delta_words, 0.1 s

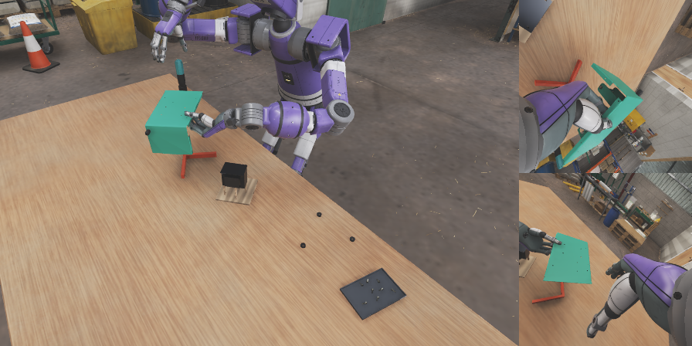R -309 461 1197, 0 100 0, -59 0 -81, 96, tips 15 -12 123, 21 106 124, 4 106 125, -13 107 122. L -236 577 966, -87 -34 36, 36 -93 0, 0, tips 15 -42 124, 21 -53 124, 4 -52 126, -12 -47 120. Base. Camera 845, 0 65 76, 100 0 0

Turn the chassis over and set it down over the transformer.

R away 1 tipaway 0 L up 2 away 1 tipleft 1t502463478i498523488m501512493r500502499 B500500529
